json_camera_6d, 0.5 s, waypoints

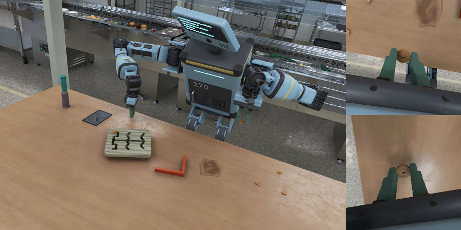R -236 -4 1582, -11 86 50, -9 49 -87, 23. L 308 24 1203, -11 86 50, -90 -30 32, 23. Base. Camera 838, 11 -86 -50
{"right": {"position": [-0.236, -0.004, 1.582], "rotation": [0.990, 0.136, -0.025, -0.089, 0.489, -0.868], "gripper": 0.023}, "left": {"position": [0.308, 0.024, 1.203], "rotation": [-0.426, 0.412, -0.805, -0.898, -0.298, 0.323], "gripper": 0.023}, "base": [0.000, 0.000, 0.000]}

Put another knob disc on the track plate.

{"right": {"position": [-0.230, -0.060, 1.547], "rotation": [0.990, 0.135, -0.025, -0.089, 0.490, -0.867], "gripper": 0.013}, "left": {"position": [0.308, 0.023, 1.204], "rotation": [-0.425, 0.412, -0.806, -0.899, -0.298, 0.322], "gripper": 0.015}, "base": [0.000, 0.000, 0.000]}
